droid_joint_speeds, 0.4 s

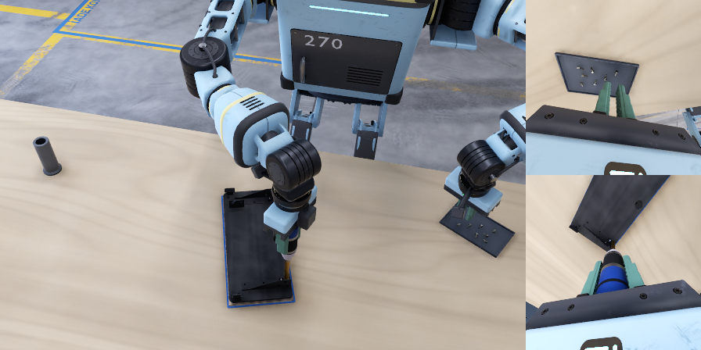R joints 106 6 -87 56 -96 88 -18, 606 -34 164, 1 1 -100, -93 36 0, 35. L joints 117 60 -127 118 81 -74 -158, 346 347 50, -21 15 -97, -59 -80 0, 12. Torso joints 441. Base. Camera 1185 43 959, -67 -15 -72, -23 97 1

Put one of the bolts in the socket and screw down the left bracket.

[-0.01, -0.02, -0.01, -0.03, -0.01, -0.01, -0.01, 0.77, 0.00, 0.00, 0.00, 0.00, 0.00, 0.00, 0.00, 0.89, 0.000, 0.000, 0.000, 0.000]
